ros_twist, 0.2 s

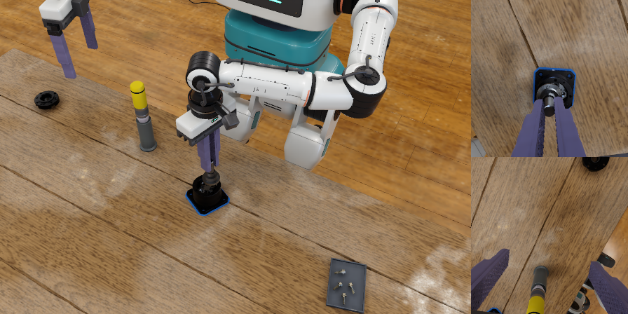R 453 -322 262, 1 1 -100, -96 -29 -1, 109. L 489 54 131, -1 1 -100, 97 -25 -1, 14. Base. Camera 1085 457 945, -58 -33 -74, -49 87 0

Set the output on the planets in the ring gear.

right_twist: {linear: {x: -0.027, y: -0.220, z: -0.057}, angular: {x: -0.03, y: 0.01, z: -0.43}}
right_gripper: {position: 0.109}
left_twist: {linear: {x: 0.017, y: -0.041, z: -0.027}, angular: {x: -0.02, y: 0.00, z: -0.70}}
left_gripper: {position: 0.000}
cmd_vel: {linear: {x: 0.000, y: 0.000}, angular: {z: 0.00}}
